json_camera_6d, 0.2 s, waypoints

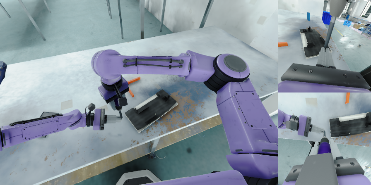R -89 46 514, 0 61 80, 79 -49 37, 37. L -102 137 630, 96 6 28, 13 78 -62, 3. Base. Camera 663, 0 -62 -78
{"right": {"position": [-0.089, 0.046, 0.514], "rotation": [-0.618, -0.625, 0.477, 0.786, -0.493, 0.373], "gripper": 0.037}, "left": {"position": [-0.102, 0.137, 0.630], "rotation": [0.252, -0.628, -0.736, 0.135, 0.776, -0.616], "gripper": 0.003}, "base": [0.000, 0.000, 0.000]}

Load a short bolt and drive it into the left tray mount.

{"right": {"position": [-0.090, 0.049, 0.516], "rotation": [-0.616, -0.627, 0.477, 0.788, -0.486, 0.377], "gripper": 0.001}, "left": {"position": [-0.104, 0.135, 0.628], "rotation": [0.356, -0.620, -0.699, 0.136, 0.774, -0.618], "gripper": 0.005}, "base": [0.000, 0.000, 0.000]}
